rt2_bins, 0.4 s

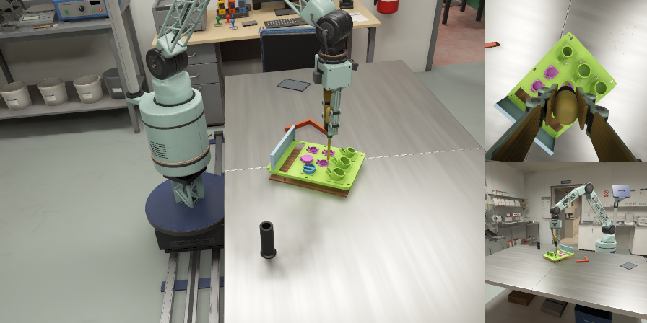R -69 -815 955, 1 0 -100, -72 -70 -1, 34. Base. Camera -1257 -1310 1708, 66 49 -57, 55 -83 -9

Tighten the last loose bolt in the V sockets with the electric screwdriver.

0 127 127 126 128 128 128 219 128 128 128
